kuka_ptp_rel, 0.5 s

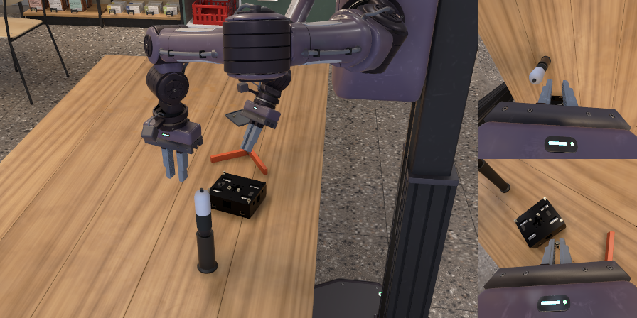R joints 65 63 -114 125 -14 -26 -99, 356 -91 111, 33 48 -81, 69 -71 -14, 8. L joints 115 55 -123 111 -73 9 37, 448 268 253, 0 0 -100, 96 -28 0, 20. Torso joints 805. Base. Camera 144 1197 896, 15 -83 -53, -99 -16 -3

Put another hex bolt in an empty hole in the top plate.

R: PTP_REL {A1 -5.25, A2 -10.15, A3 -4.40, A4 -4.83, A5 17.86, A6 -4.24, A7 -17.27}
R: GRIP(0.3)
L: PTP_REL {A1 0.09, A2 0.02, A3 0.04, A4 0.07, A5 -0.09, A6 0.05, A7 0.04}
